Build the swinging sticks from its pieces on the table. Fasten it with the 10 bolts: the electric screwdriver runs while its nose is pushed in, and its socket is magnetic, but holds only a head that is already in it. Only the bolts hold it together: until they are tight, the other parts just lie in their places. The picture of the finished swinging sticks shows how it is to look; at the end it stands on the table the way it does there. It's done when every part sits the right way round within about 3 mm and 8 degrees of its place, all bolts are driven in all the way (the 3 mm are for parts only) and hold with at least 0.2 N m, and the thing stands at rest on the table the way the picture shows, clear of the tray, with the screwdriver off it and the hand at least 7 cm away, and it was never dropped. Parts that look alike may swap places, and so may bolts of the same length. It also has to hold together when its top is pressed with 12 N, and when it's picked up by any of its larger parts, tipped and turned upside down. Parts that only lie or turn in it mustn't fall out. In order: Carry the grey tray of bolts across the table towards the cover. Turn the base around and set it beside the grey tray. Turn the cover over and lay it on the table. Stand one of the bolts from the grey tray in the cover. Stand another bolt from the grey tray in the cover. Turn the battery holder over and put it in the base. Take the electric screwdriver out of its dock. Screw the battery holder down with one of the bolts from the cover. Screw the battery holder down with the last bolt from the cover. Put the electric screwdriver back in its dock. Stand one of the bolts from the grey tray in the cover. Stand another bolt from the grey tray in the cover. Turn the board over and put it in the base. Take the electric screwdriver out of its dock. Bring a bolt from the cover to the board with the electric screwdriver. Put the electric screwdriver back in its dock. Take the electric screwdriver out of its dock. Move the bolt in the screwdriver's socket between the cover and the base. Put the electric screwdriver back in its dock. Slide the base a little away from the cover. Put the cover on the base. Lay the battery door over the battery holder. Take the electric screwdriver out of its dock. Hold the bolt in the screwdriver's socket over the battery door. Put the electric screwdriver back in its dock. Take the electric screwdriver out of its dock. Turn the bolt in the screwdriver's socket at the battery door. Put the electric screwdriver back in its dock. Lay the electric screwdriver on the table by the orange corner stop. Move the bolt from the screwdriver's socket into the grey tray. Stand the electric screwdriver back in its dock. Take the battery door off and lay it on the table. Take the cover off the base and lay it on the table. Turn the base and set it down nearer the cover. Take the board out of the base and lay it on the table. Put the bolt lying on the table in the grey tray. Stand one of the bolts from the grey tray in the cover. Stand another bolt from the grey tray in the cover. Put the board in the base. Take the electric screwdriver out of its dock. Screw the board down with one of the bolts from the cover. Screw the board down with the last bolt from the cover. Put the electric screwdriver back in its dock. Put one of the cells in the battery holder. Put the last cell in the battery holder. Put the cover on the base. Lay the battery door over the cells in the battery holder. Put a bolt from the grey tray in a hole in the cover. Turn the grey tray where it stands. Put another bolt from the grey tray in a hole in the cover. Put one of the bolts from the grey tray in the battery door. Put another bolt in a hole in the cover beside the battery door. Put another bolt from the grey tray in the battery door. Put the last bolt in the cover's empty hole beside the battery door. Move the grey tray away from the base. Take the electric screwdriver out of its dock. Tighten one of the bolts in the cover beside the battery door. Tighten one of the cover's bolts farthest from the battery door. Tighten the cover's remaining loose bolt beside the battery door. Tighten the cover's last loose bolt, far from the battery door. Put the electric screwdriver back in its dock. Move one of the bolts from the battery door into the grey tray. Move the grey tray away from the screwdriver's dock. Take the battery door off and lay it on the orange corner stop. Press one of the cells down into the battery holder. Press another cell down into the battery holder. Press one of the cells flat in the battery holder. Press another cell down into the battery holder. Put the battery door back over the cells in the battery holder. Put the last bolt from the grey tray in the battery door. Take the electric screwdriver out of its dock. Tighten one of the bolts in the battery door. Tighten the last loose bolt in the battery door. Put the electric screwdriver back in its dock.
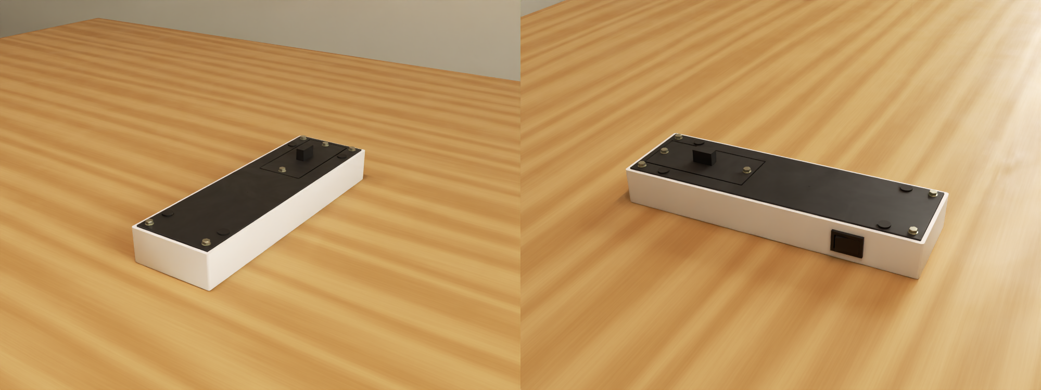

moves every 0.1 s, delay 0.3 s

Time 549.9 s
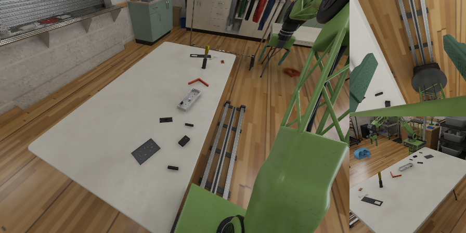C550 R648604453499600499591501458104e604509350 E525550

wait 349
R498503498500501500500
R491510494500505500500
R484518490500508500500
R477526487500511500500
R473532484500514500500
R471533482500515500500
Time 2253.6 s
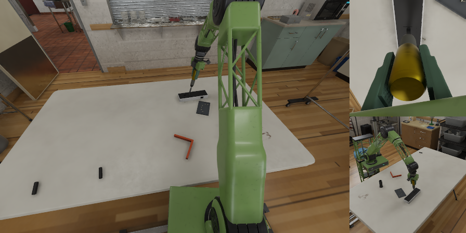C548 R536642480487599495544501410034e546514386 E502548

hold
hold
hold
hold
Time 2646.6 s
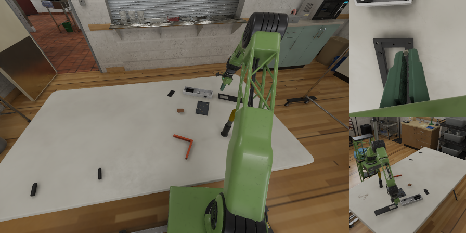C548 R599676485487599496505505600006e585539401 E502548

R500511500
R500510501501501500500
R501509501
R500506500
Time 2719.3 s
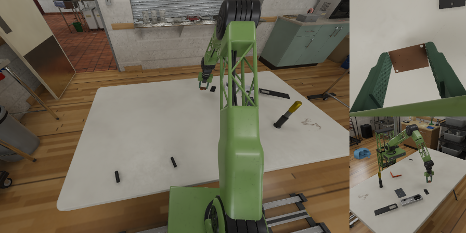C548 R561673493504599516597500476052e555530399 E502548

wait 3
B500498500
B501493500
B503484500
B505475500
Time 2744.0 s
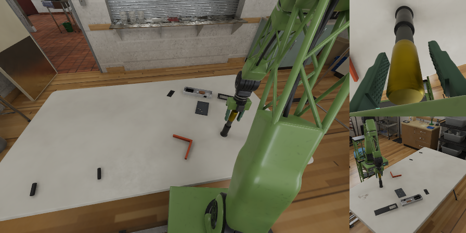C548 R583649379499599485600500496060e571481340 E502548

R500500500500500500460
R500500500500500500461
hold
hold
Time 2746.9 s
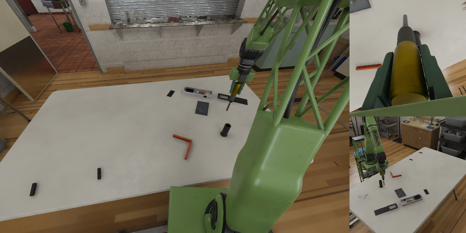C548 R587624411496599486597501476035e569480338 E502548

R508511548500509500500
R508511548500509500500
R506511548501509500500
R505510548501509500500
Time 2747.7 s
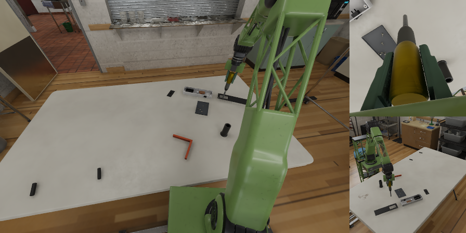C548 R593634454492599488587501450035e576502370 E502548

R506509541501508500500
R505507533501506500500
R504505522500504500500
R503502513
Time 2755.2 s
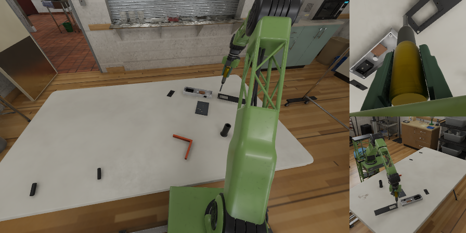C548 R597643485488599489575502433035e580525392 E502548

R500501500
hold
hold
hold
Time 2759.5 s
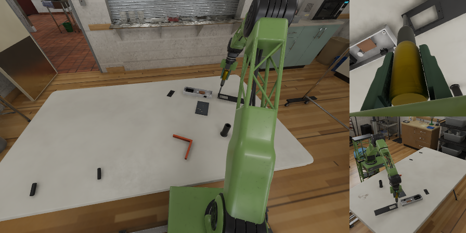C548 R596647484493599487590501456035e579526393 E502548

R501500500500481500500
R501500500500481500500
R501500500500482500500
R501500500500482500500
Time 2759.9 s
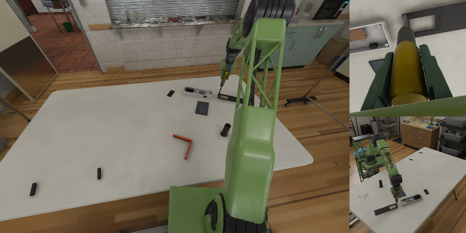C548 R597647484497599486599501484035e578526394 E502548

R501500500500481500500
R501501501500481499500
R501500501500482499500
R500500500500482500500
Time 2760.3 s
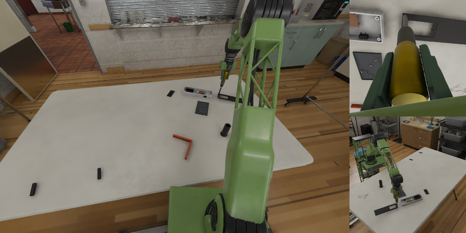C548 R597648483501599486599501513035e577526394 E502548

R501499499500481500500
R501499500500481500500
R501499500500481500500
R501500500500481500500
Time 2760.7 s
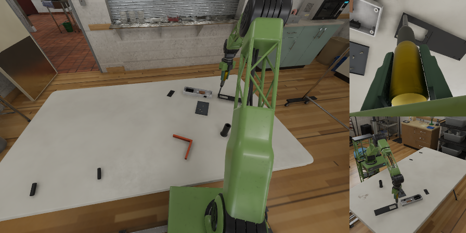C548 R598648483506599487591500541035e575526394 E502548

R501500500500487500500
R500500500500495500500
R500499500
R500497500
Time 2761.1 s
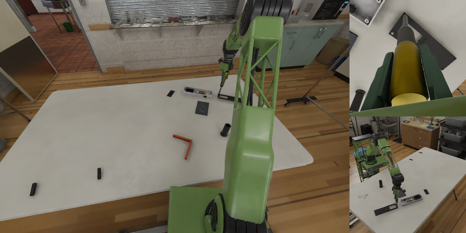C548 R598649484510599490576499565035e574525393 E502548

R500495500
R499493499
R499493499
R500493500
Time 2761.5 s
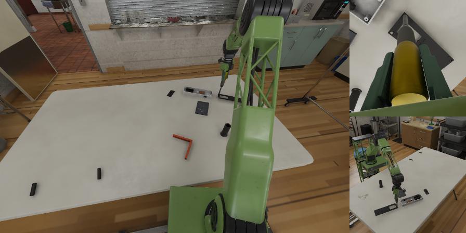C548 R598648483510599490574500567035e574525393 E502548

R500491501
R499488503
R497487504
R496490506500500499500
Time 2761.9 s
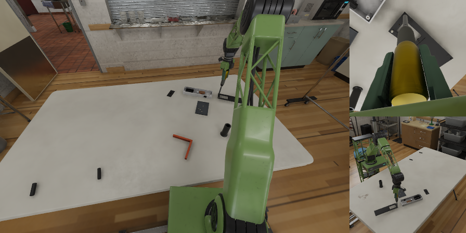C548 R598645483510599490574499567035e574523392 E502548

R497494505
hold
hold
hold
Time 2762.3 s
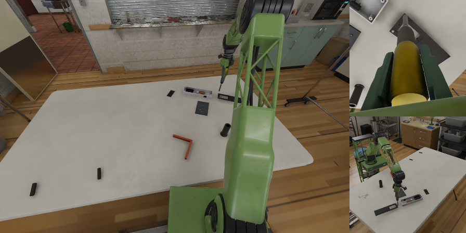C548 R597641485511599490574499567035e573523391 E502548

hold
hold
hold
hold
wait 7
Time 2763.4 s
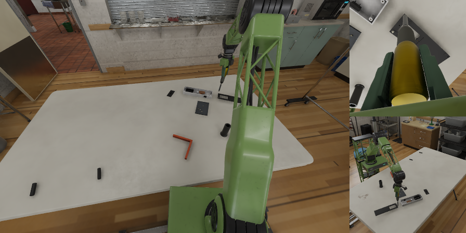C548 R597641486511599490574499567035e573523392 E502548

hold
hold
hold
hold
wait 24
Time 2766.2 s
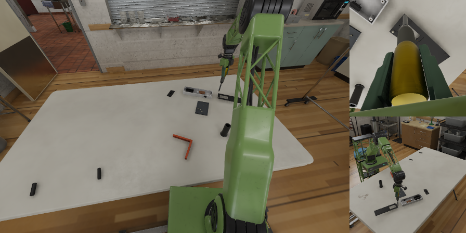C548 R597641486511599490574499567035e573523392 E502548

hold
hold
hold
hold
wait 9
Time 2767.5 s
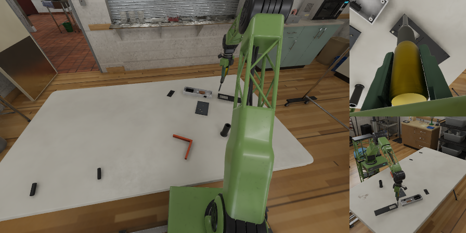C548 R597641486511599490574499567035e573523392 E502548

hold
hold
hold
hold
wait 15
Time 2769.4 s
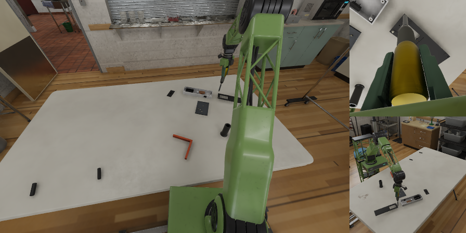C548 R597641486511599490574499567035e573523392 E502548

hold
hold
hold
hold
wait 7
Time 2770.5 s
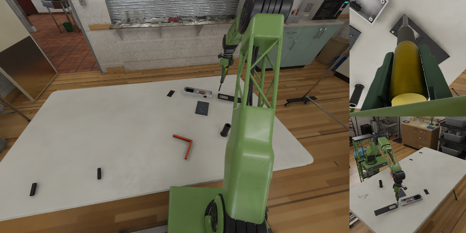C548 R597641486511599490574499567035e573523392 E502548

hold
hold
hold
hold
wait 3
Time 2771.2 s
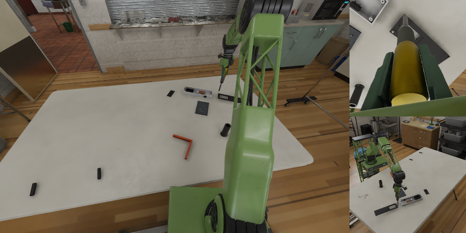C548 R597641486511599490574499567035e573523392 E502548

hold
hold
hold
hold
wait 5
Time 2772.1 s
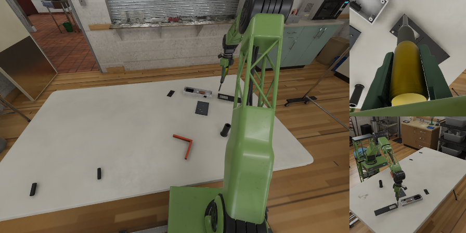C548 R597641486511599490574499567035e573523392 E502548

hold
hold
hold
hold
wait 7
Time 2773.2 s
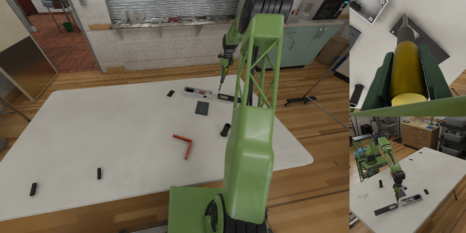C548 R597641486511599490574499567035e573523392 E502548

hold
hold
hold
hold
hold
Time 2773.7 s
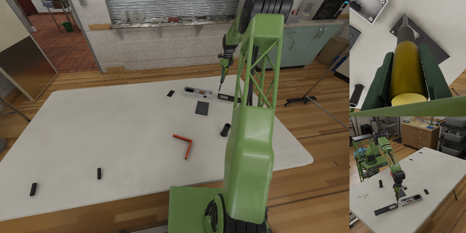C548 R597641486511599490574499567035e573523392 E502548

hold
R494494501500503500500
R484485501500509501500
R474480501501516501500
R467481501501522500500
R461486501500525500500
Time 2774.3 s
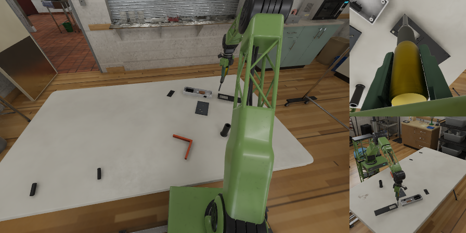C548 R596640486510599490576499566035e572522391 E502548

R457490502500527501500
R455494503501527501500
R456497502500528500500
R460503502499526500500
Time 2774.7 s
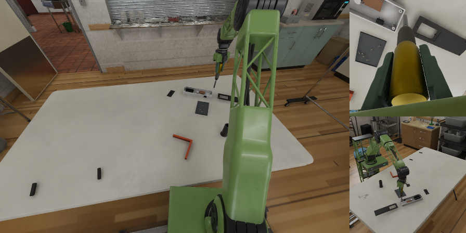C548 R582633486506599488592499539035e565519390 E502548

R465511503499524501500
R473515502499519501500
R480513501499513500500
R488509500500508500500
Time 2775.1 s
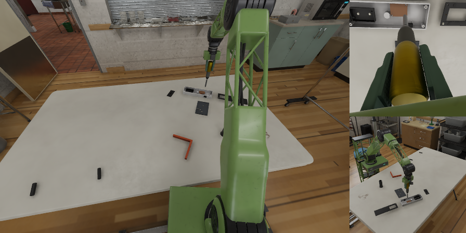C548 R562632487500599486600500498035e557520391 E502548

R495505500
R499500500500501500500
hold
hold
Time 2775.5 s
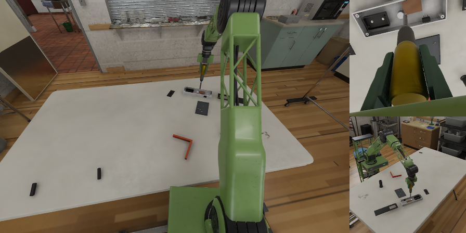C548 R553638488496599485597500476035e553522393 E502548

R501499500
hold
hold
hold
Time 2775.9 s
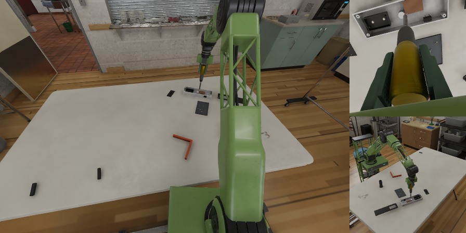C548 R552638488496599485597500475035e552522394 E502548

hold
hold
hold
hold
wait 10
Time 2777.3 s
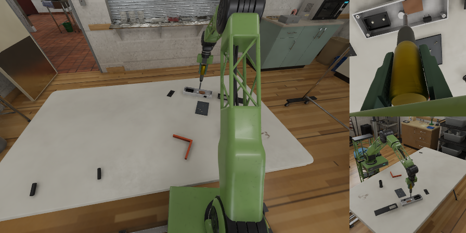C548 R553638488496599485597500475035e552522394 E502548

hold
hold
hold
hold
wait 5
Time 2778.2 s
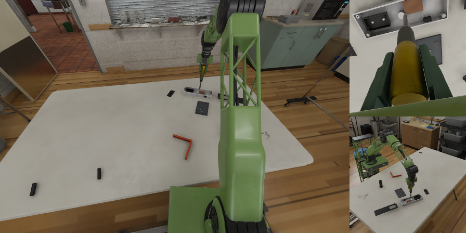C548 R553638488496599485597500475035e552522394 E502548

hold
hold
hold
hold
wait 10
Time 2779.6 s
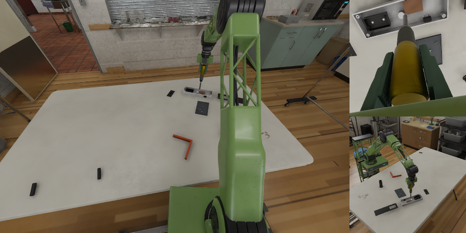C548 R553638488496599485597500475035e552522394 E502548

hold
hold
hold
hold
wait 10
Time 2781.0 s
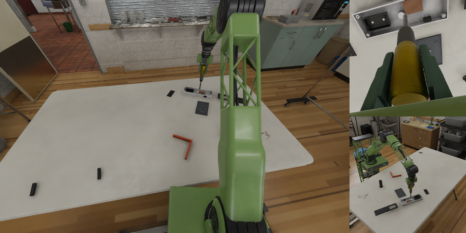C548 R553638488496599485597500475035e552522394 E502548

hold
hold
hold
hold
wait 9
